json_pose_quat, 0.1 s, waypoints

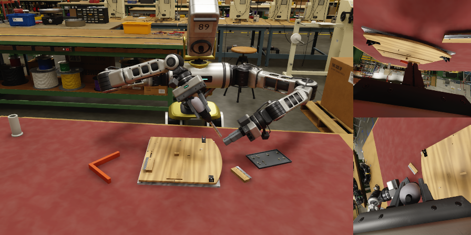R 473 -22 215, 42 49 -76, -8 -82 -57, 33. L 464 76 90, 6 -82 -57, 100 5 3, 2. Base. Camera 1408 -137 628, -91 2 -42, 2 100 0
{"right": {"position": [0.473, -0.022, 0.215], "rotation": [0.285, -0.932, 0.105, -0.195], "gripper": 0.033}, "left": {"position": [0.464, 0.076, 0.090], "rotation": [0.344, 0.617, 0.637, -0.310], "gripper": 0.002}, "base": [0.000, 0.000, 0.000]}

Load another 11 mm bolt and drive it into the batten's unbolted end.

{"right": {"position": [0.473, -0.022, 0.216], "rotation": [0.282, -0.933, 0.104, -0.196], "gripper": 0.023}, "left": {"position": [0.464, 0.075, 0.093], "gripper": 0.000}, "base": [0.001, 0.000, -0.001]}
